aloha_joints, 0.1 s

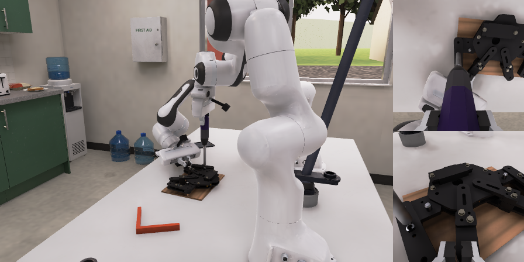R joints -20 57 38 103 18 76 41, 490 -97 48, -76 53 -38, 57 82 0, 5. L joints 33 16 22 113 -9 52 60, 419 -126 241, 2 0 -100, 0 100 0, 34. Camera 18 1080 545, 33 -91 -26, -94 -34 -1
[0.570, 0.278, 0.389, 1.975, -0.158, 0.902, 1.041, 0.42, -0.344, 0.995, 0.665, 1.805, 0.309, 1.332, 0.716, 0.07]

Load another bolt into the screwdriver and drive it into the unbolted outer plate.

[0.568, 0.282, 0.389, 1.979, -0.157, 0.894, 1.039, 0.30, -0.343, 0.997, 0.664, 1.804, 0.309, 1.331, 0.716, 0.10]
